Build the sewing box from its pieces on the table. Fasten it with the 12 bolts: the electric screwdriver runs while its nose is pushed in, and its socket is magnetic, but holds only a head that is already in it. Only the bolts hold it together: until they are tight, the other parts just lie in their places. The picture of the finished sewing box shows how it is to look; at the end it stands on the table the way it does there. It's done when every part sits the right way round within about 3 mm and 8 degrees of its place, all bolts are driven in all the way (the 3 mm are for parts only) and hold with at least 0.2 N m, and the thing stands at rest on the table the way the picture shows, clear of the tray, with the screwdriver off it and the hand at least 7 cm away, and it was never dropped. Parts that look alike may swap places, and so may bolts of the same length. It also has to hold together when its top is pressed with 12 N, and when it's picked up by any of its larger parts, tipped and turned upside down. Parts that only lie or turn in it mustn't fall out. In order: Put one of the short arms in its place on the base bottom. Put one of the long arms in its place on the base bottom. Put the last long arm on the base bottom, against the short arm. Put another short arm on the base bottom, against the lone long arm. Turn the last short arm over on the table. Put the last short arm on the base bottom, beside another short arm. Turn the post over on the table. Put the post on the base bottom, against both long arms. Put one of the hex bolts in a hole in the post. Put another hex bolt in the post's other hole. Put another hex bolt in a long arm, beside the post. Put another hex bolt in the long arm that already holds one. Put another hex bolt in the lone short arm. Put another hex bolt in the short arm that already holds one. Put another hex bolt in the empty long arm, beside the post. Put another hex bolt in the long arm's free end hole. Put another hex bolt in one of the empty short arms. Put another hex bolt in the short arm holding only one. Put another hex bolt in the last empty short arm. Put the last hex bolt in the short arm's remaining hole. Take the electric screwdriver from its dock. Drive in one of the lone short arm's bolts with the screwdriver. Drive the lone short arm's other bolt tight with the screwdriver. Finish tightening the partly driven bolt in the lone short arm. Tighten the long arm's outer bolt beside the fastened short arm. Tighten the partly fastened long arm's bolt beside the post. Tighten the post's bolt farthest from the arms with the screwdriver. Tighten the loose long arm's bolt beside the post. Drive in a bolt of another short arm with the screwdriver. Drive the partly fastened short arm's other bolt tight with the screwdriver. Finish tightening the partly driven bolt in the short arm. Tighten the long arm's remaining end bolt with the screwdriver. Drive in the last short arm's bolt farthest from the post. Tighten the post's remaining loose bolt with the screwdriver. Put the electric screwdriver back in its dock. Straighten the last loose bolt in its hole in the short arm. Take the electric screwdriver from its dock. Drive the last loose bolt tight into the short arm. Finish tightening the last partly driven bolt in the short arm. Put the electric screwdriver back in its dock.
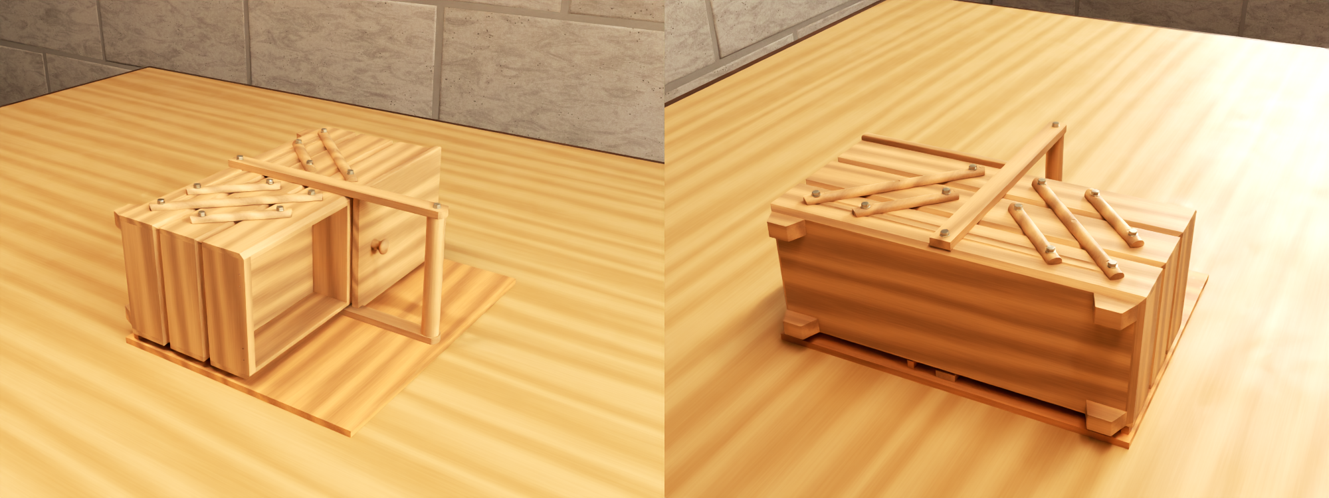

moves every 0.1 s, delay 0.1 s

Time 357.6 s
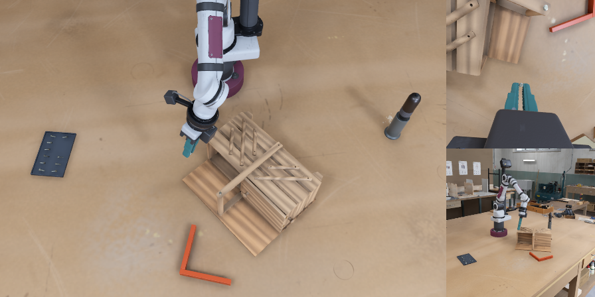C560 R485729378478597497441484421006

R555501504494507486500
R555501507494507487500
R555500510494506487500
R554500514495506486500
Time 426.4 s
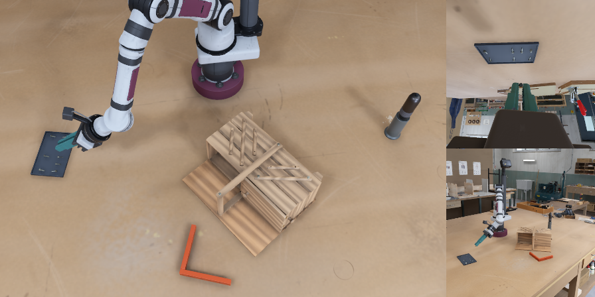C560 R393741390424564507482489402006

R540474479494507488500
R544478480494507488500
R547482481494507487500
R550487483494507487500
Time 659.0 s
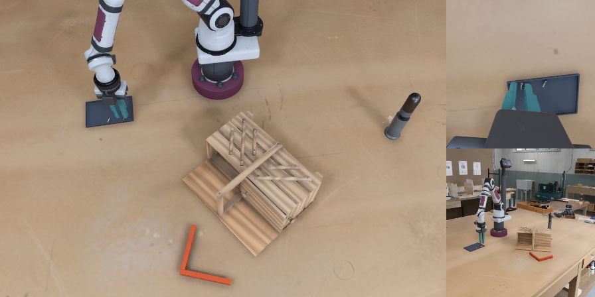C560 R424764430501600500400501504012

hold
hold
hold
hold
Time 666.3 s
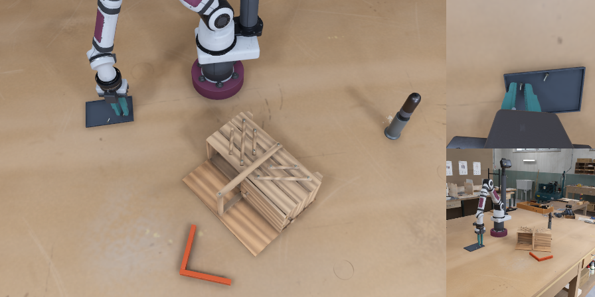C560 R423766435500600502400500503013

R500497501516500499500
R500500502518501499500
R499500501518501500500
R499500501518500500500
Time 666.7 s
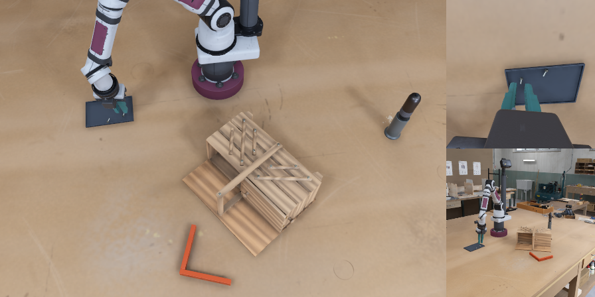C560 R423763435501597524400501504013

R499499501518500499500
R500498501517500499500
R500499501517500500500
R500499501518500500500
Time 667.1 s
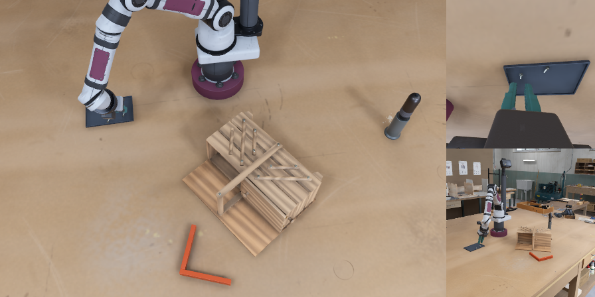C560 R423762436502586552400500504013

R500498500518500499500
R500498500518500499500
R500498501518500499500
R500498501517500499500
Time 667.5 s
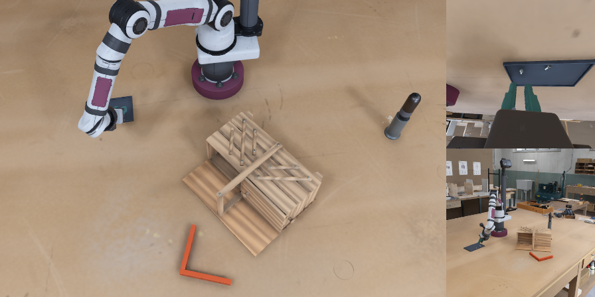C560 R423762436503568573400500504013

R500498500517500499500
R500500500517500500500
R500504500515500500500
R500511500509500500500
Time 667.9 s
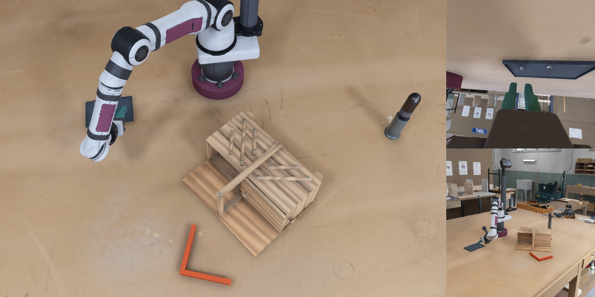C560 R423761436504548588400500505013

R500516500504500500500
R500512500
hold
hold
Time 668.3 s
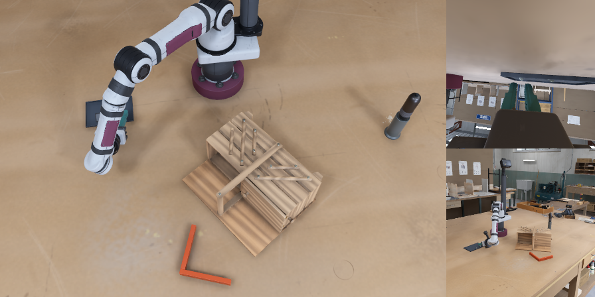C560 R423766435504542590400500505013

R500500500500500500500
hold
hold
hold
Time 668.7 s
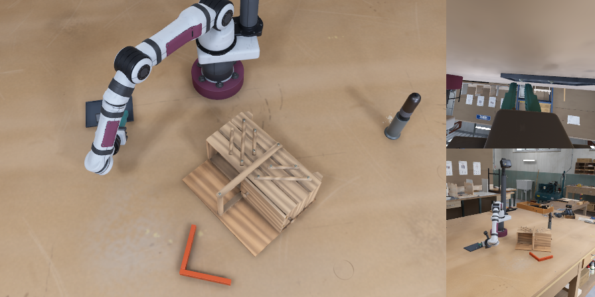C560 R423766435504542590400500505013

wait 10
R500501501
R500504501
R500506501
R499506501
R499504500
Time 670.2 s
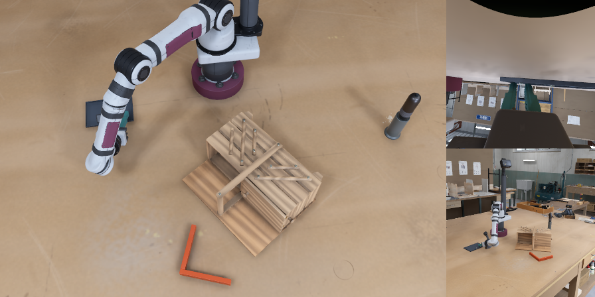C560 R423768436504542591400500505013

hold
hold
R500500500500500500495
hold
hold
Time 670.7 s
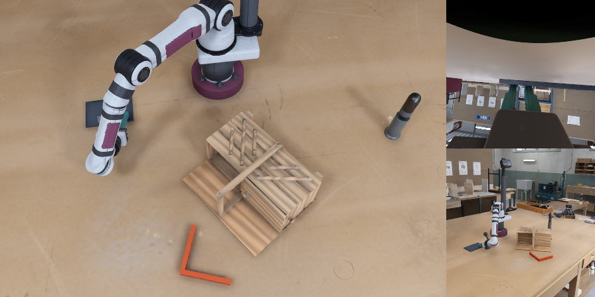C560 R422769436504542591400500505012

hold
R500500500500500500497
hold
hold
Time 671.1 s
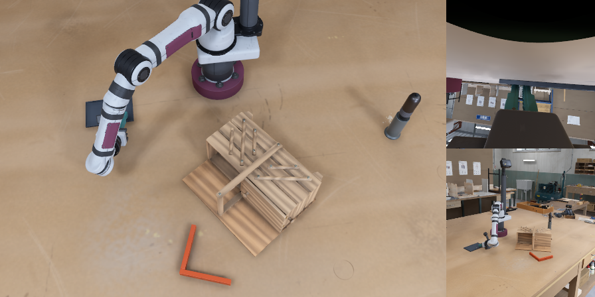C560 R422768436504542591400500505006

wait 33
R500496500
R500489500
R503480497497500500500
R507473494494500500500
R513467488490500500500
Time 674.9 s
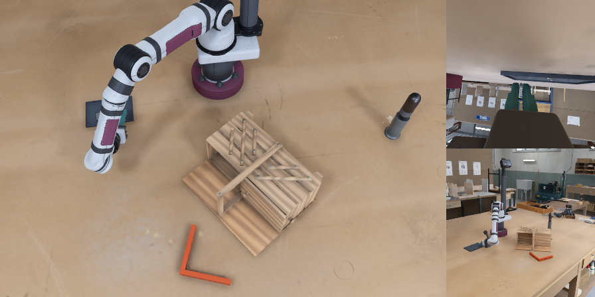C560 R423762435504545589400500504006

R518463482486500501500
R521461479483501501500
R522460479482501501500
R524463478482500500500
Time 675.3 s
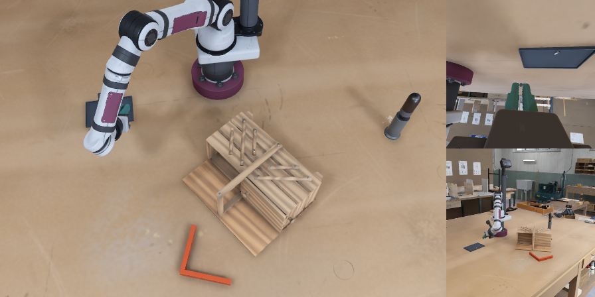C560 R431746427502564577400499504006

R527468478482501500500
R531473477482501500500
R533478476482501501500
R536484475482500501500
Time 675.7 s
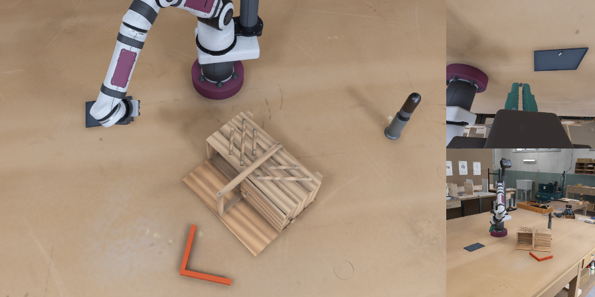C560 R443733418501583556400498504006

R539489474482500500500
R543495473481501499500
R546499473481501500500
R546500473481500500500
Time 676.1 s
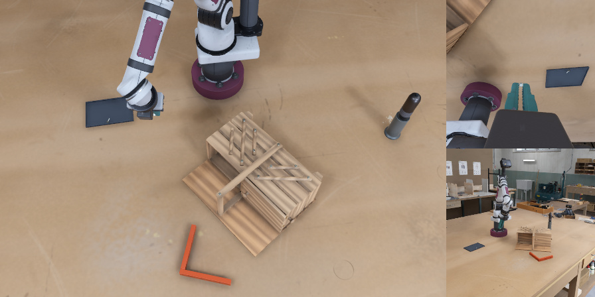C560 R460730407499595532400498504006

R548500473481500499500
R548500474481500499500
R549500476481500500500
R550499478480500499500
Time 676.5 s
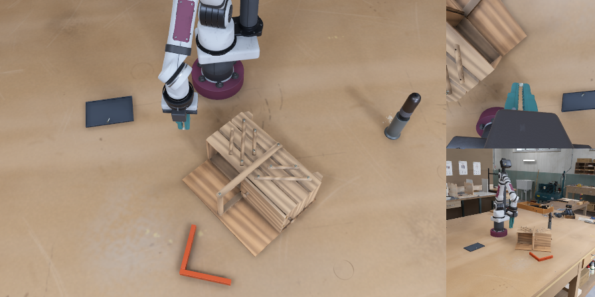C560 R478730397497600509400497504006

R550499481480500499500
R547502484483500499500
R541505487486500499500
R528509492490500498500
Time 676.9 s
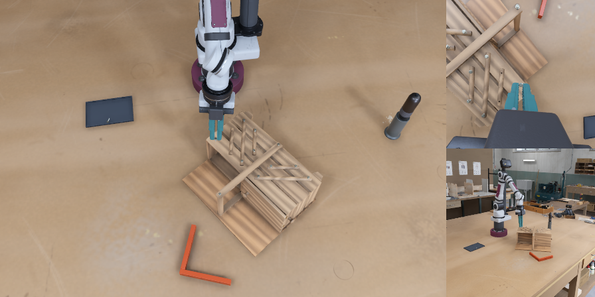C560 R499730389495598482400496505006

R514513496495499498500
R506511498
R502505500499500499500
hold
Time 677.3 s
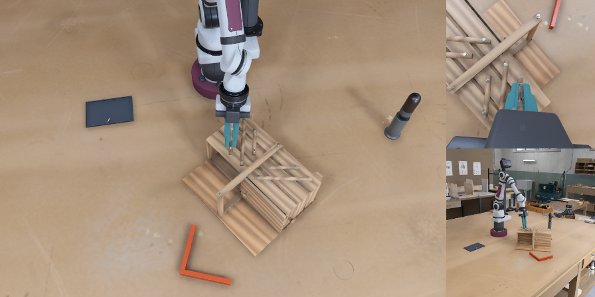C560 R506735387496596473400497505006

hold
hold
hold
hold
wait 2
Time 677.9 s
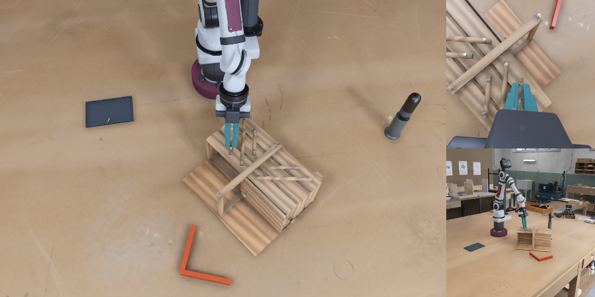C560 R506735387496596472400498505006

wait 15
R500501500
R500504499
R499505499
hold
hold
